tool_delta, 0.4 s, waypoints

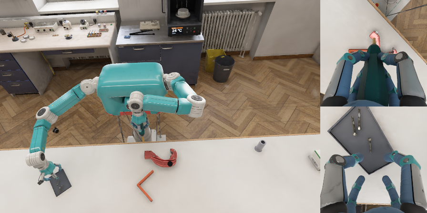R -694 1108 450, 0 100 0, -77 0 64, 55, tips 0 -34 123, 34 0 123, 0 34 123, -35 0 124. L -139 842 604, -2 100 0, 2 0 100, 23, tips 0 19 122, 18 0 122, 0 -17 122, -18 0 122. Base. Camera 1930, -3 74 67, 100 4 0

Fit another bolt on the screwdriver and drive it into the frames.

R513478498500500493500t500500501i500500500m500500500r500500500 L500500499500500500485t501483491i473499483m503526484r527499484 B500500500
